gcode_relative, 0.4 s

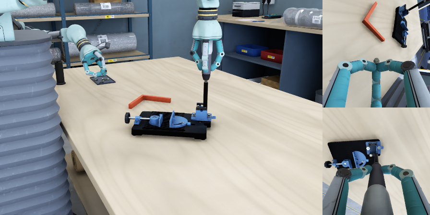R 637 -306 207, 1 -1 -100, 35 -94 1, 21, tips 0 -19 145, 16 11 145, -16 9 145. L 429 148 108, 24 -72 -65, 23 -61 76, 0, tips 0 9 132, 8 -4 132, -5 -3 131. Base. Camera 50 -1140 438, 43 84 -34, 89 -46 -1

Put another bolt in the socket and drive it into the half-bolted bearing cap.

T1 G91 G1 X0.8 Y-1.0 Z-3.3 A0.0 B0.0 C0.0 S6.6
T1 M100 (thumb) -1.0 0.6 0.0
T1 M100 (index) -0.6 1.6 0.4
T1 M100 (middle) 2.9 -1.1 -2.7
T2 G91 G1 X0.7 Y-0.1 Z-0.3 A0.0 B0.0 C0.0 S0.6
